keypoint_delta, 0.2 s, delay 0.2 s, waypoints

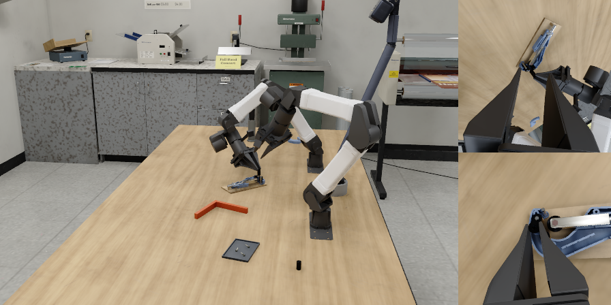R 111 627 1812, 45 72 -53, -79 5 -61, 12. L 102 494 1578, -28 83 49, -68 -53 50, 30. Camera 693, 0 30 95, 100 0 0

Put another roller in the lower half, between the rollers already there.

R504500500487502493502500505 L500499500500500502499500501
